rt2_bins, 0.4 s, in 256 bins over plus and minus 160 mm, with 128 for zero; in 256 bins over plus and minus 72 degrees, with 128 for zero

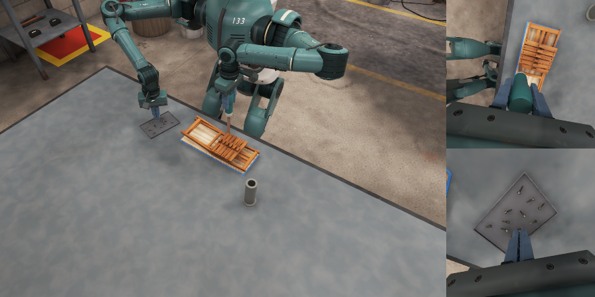R 410 -153 794, 0 0 -100, 68 -73 0, 2. L 328 161 968, -1 1 -100, 100 1 -1, 34. Base. Camera 1038 621 1704, -53 -37 -76, -57 82 0

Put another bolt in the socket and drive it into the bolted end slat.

0 128 128 130 128 128 128 255 128 128 125 128 128 128 255 128 128 128
